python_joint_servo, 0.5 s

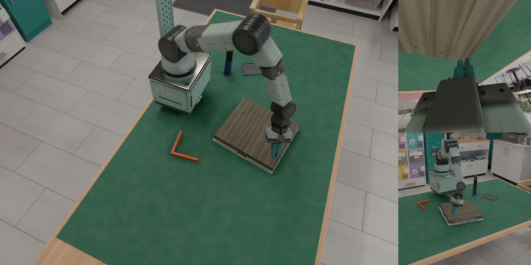R joints 12 55 6 100 -67 28 -62, 527 -185 84, 17 -38 -91, 92 40 0, 6. Camera 463 -848 1108, -23 51 -83, 91 41 0
arm.servo_j([0.213, 0.954, 0.100, 1.740, -1.177, 0.481, -1.078])
arm.gripper.move(0.006)

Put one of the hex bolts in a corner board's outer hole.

arm.servo_j([0.204, 0.966, 0.090, 1.735, -1.188, 0.473, -1.062])
arm.gripper.move(0.000)
